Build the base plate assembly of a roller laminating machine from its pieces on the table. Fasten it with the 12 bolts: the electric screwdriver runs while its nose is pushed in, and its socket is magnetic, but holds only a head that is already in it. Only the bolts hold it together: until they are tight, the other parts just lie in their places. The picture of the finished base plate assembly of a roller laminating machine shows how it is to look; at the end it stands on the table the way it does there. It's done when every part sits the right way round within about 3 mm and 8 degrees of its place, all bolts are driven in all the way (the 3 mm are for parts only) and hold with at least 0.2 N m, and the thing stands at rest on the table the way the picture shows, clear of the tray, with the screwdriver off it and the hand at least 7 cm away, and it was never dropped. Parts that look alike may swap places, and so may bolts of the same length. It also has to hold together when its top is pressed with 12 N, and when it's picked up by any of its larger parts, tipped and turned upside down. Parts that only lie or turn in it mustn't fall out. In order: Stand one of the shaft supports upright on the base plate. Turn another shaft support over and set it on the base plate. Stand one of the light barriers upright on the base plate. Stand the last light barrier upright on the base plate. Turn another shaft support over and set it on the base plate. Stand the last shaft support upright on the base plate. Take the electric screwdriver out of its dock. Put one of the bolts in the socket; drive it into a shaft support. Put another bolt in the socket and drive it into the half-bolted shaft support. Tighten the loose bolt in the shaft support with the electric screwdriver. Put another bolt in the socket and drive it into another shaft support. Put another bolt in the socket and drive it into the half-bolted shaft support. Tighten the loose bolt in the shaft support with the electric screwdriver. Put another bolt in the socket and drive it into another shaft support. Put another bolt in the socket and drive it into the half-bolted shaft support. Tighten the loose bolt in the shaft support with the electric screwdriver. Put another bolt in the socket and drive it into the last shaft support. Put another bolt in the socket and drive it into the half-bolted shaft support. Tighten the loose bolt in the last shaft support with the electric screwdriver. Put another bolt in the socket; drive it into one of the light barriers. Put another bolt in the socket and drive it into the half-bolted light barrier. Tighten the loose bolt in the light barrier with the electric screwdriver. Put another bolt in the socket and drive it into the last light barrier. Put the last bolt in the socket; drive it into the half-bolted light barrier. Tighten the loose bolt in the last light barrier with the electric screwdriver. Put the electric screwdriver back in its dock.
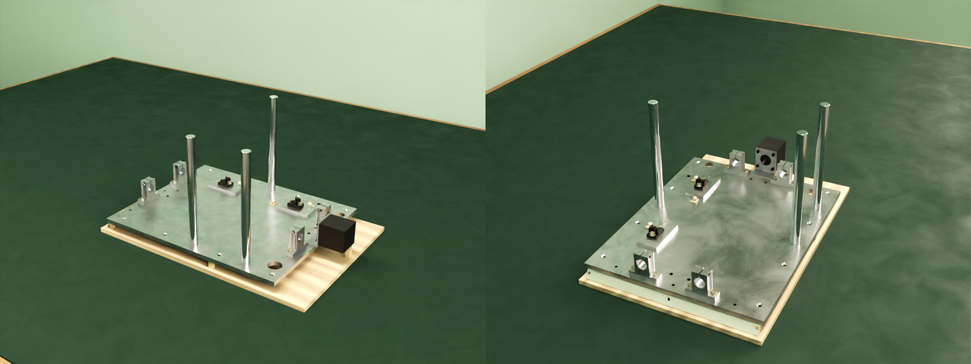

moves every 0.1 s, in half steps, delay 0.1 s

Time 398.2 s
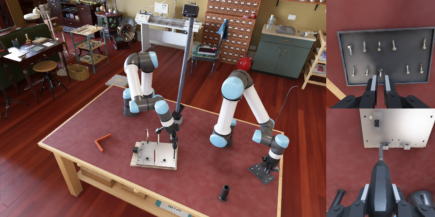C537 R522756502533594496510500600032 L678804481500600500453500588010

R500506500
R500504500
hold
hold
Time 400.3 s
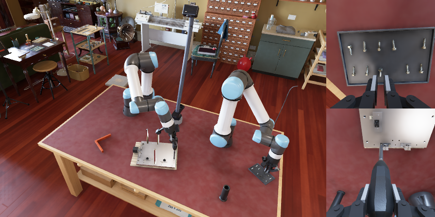C537 R522758502533594496510500600032 L678804481500600500453500588010

hold
R504500500
R503500501
R498500501 L500502500
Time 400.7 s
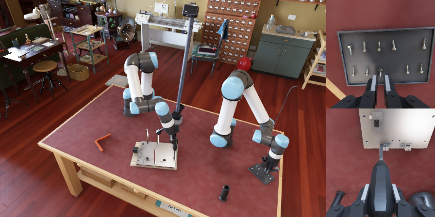C537 R523759502532595496510500600032 L678804481500600500453500588010

R496500500
R494500500 L500500500
hold
R502502499
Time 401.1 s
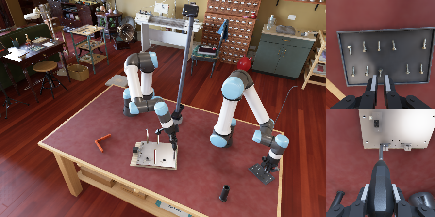C537 R522759502534594496510501600032 L678804481500600500453500588010

hold
hold
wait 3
R500504500
R500506500
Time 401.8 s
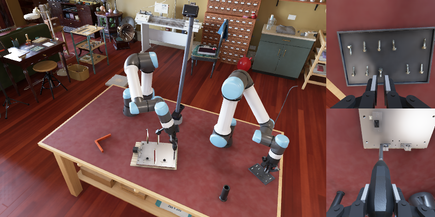C537 R522759502533594496510500600032 L678804481500600500453500588010

R500508500
hold
hold
hold
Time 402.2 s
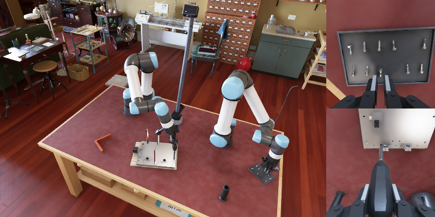C537 R522759502533594496510500600032 L678804481500600500453500588010

hold
R500508500
hold
R500510500
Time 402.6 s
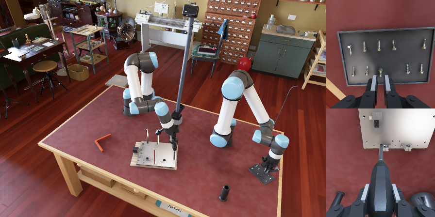C537 R522760502533594496510500600032 L678804481500600500453500588010

hold
hold
R500510500
hold
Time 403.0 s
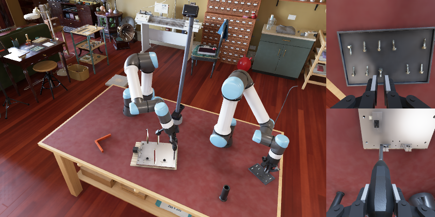C537 R522760502533594496510500600032 L678804481500600500453500588010

hold
hold
hold
R500510500
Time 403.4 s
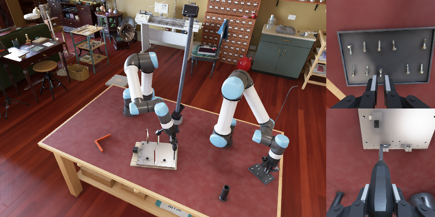C537 R522760502533594496510500600032 L678804481500600500453500588010

hold
hold
R502510499
hold
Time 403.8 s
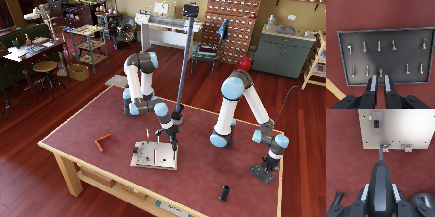C537 R522760502533594496510500600032 L678804481500600500453500588010

hold
R500510500
hold
R500510500
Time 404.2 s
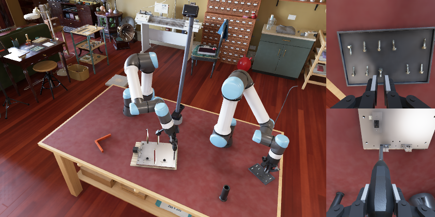C537 R522760502533594497510500600032 L678804481500600500453500588010

hold
hold
R500510500
hold
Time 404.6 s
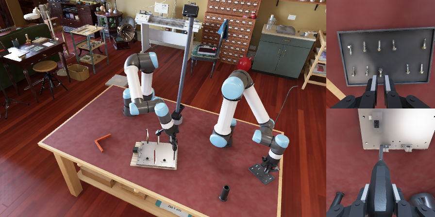C537 R522761502533594497510500600032 L678804481500600500453500588010

hold
hold
R500510500 L500502500500498500500
L500504500500494500500
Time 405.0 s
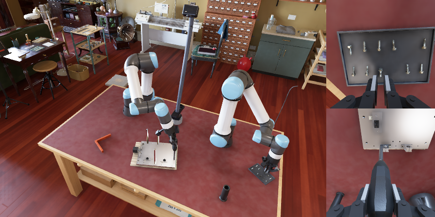C537 R522761502533594496510500600032 L678804481500600500453500588010

L498506501502492499500
R500510500 L498510501502490499500
L501512502500492500500
L501510502500496500503
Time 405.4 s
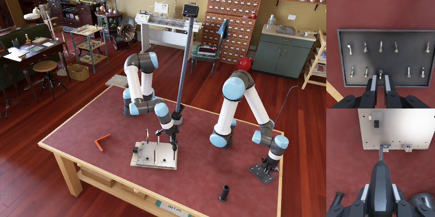C537 R522761502533594496510500600032 L678805481500600500448500585010

R500512500
L500502500500500500495
hold
hold
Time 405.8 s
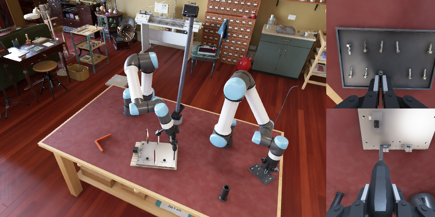C537 R522761502534594496510500600032 L678806481500600500447500585006

hold
hold
hold
hold
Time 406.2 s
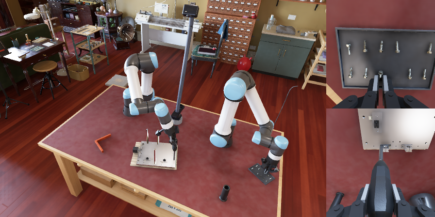C537 R522761502533594497510500600032 L678806481500600500447500585005

hold
L497500499
R500512500 L494500496
L494502496
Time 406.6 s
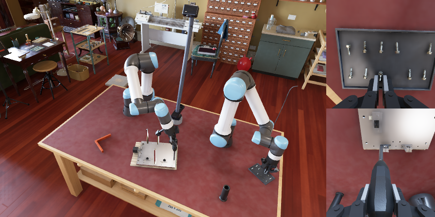C537 R522761502534594497510500600032 L678806481500600500447500585005

L497504499
L500504500500500500495
hold
L500496500
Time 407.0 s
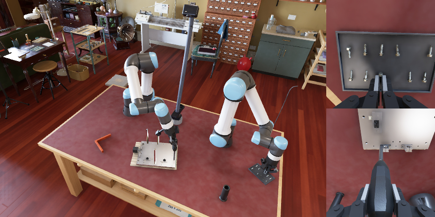C537 R522761502534594496510500600032 L677807480500600500447500585002

L500502500
hold
hold
R500498500500500500500 L500506500
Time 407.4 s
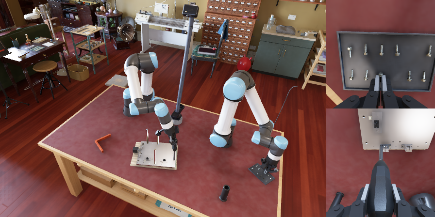C537 R522761502534594496510500600032 L677806480500600500447500585002

L500500500
hold
hold
hold
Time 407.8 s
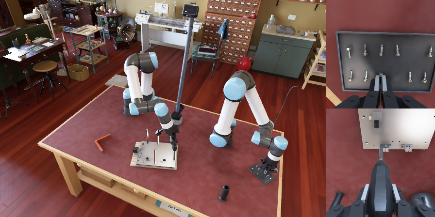C537 R522760502534594496510500600032 L677807480500600500447500585002

hold
hold
hold
hold
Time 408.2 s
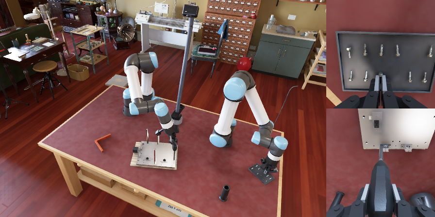C537 R522760502534594496510500600032 L677807480500600500447500585002

hold
hold
hold
hold
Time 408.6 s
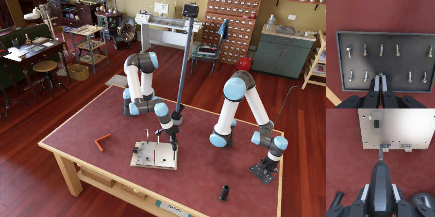C537 R522760502534594496510500600032 L677807480500600500447500585002

hold
hold
hold
hold
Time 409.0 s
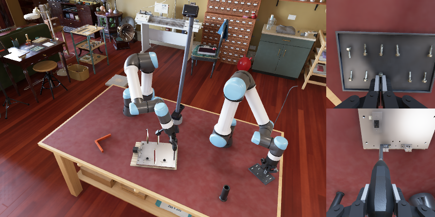C537 R522760502534594496510500600032 L677807480500600500447500585002

hold
hold
hold
hold
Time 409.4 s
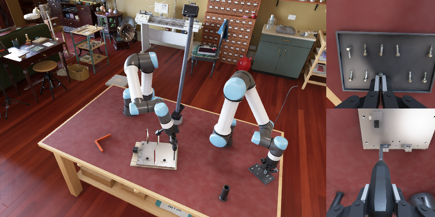C537 R522760502534594496510500600032 L677807480500600500447500585002

hold
hold
hold
hold
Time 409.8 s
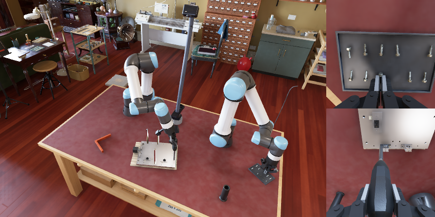C537 R522760502534594496510500600032 L677807480500600500447500585002

hold
hold
hold
hold
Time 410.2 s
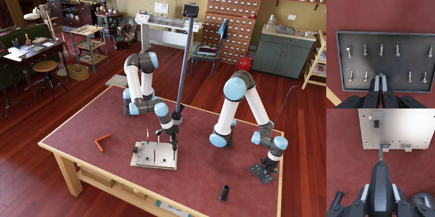C537 R522760502534594496510500600032 L677807480500600500447500585002

hold
hold
hold
hold
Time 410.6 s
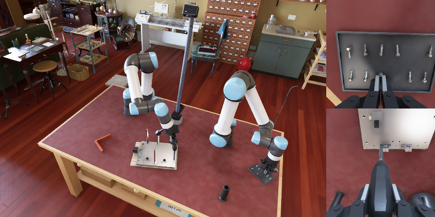C537 R522760502534594496510500600032 L677807480500600500447500585002

hold
hold
hold
hold
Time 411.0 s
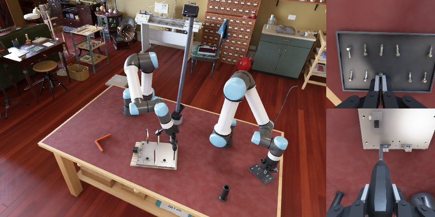C537 R522760502534594496510500600032 L677807480500600500447500585002

hold
hold
hold
hold
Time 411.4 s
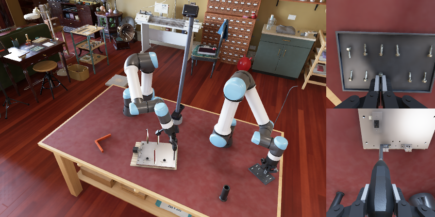C537 R522760502534594496510500600032 L677807480500600500447500585002

hold
hold
hold
hold
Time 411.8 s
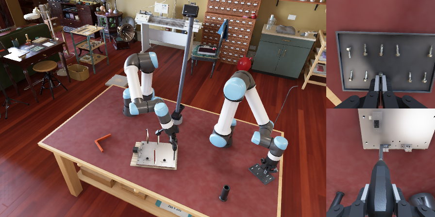C537 R522760502534594496510500600032 L677807480500600500447500585002

hold
hold
hold
hold
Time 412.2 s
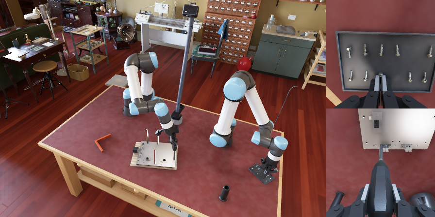C537 R522760502534594496510500600032 L677807480500600500447500585002

hold
hold
hold
hold
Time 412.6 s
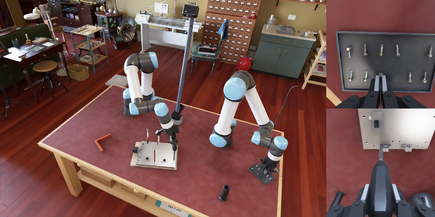C537 R522760502534594496510500600032 L677807480500600500447500585002

hold
hold
hold
hold
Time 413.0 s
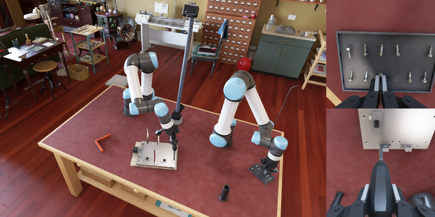C537 R522760502534594496510500600032 L677807480500600500447500585002

hold
hold
hold
R500502500
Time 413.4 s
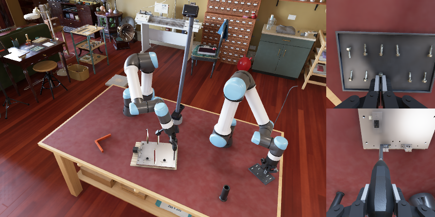C537 R522760502534594496510500600032 L677807480500600500447500585002

R500498500
R500490500
R500480500
R500466500
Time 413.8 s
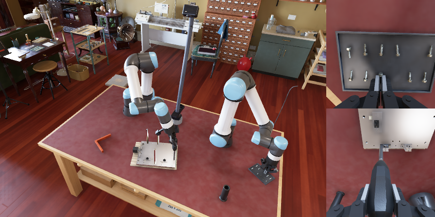C537 R522760502534594496510500600032 L677807480500600500447500585002

R500462500
R502464506
R503470514
R503482523
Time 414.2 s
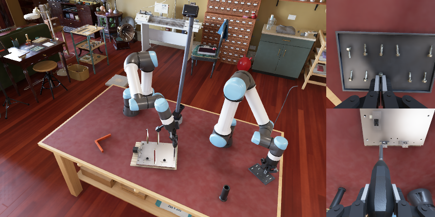C537 R522752503534594496510501600032 L677807480500600500447500585002

R503494529
R504504526501500502500
R503516523
R502522514
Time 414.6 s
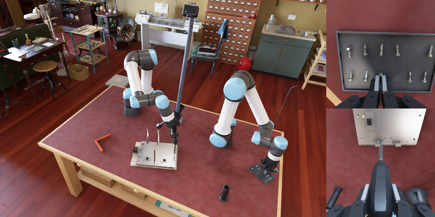C537 R523752508533594497510500600032 L677807480500600500447500585002

R500524506
R500520500
R500514500
hold
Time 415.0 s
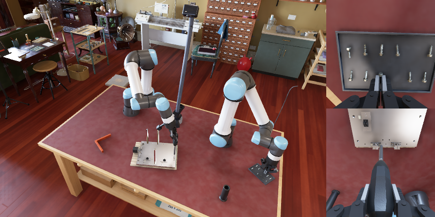C537 R523757510533594497510500600032 L677807480500600500447500585002

R500500500
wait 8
R500500500
R500500496
R500500494
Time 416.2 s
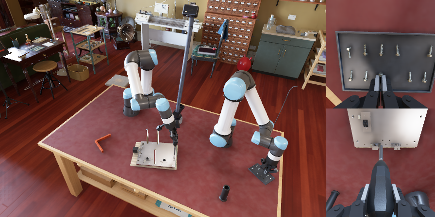C537 R523758510533594497510500600032 L677807480500600500447500585002

R498502494
R499504496
R499504498
R500504500
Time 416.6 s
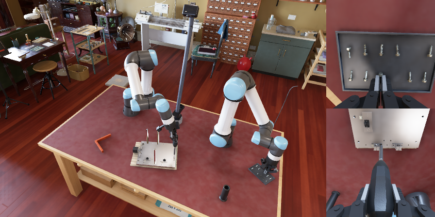C537 R523758508533594497510500600032 L677807480500600500447500585002

R500504500
R500506500
R500508500
R500510500
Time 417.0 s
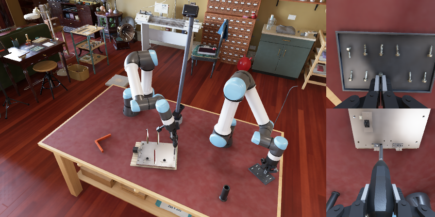C537 R523759508533594497510500600032 L677807480500600500447500585002

hold
hold
hold
hold
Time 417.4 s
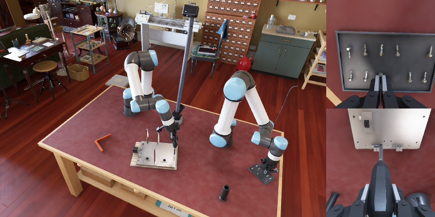C537 R523760508533594497510500600032 L677807480500600500447500585002

hold
R500508500
hold
R500508500
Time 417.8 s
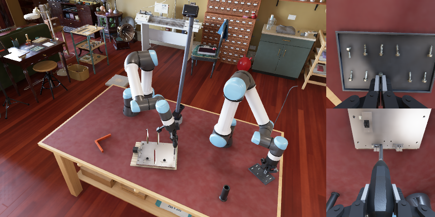C537 R523760508533594497510500600032 L677807480500600500447500585002

hold
hold
hold
hold
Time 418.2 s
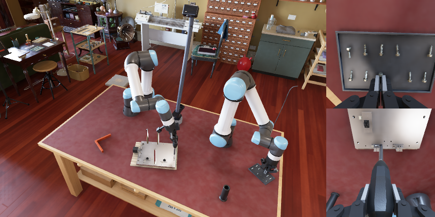C537 R523760508533594497510500600032 L677807480500600500447500585002

R501508502
R501510502
R500510500
hold
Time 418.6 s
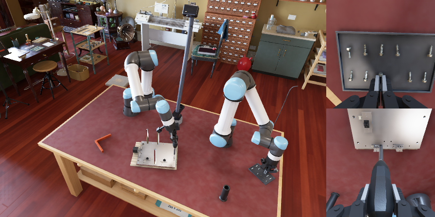C537 R523761508533594497510500600032 L677807480500600500447500585002

hold
R501510502
hold
R500510500
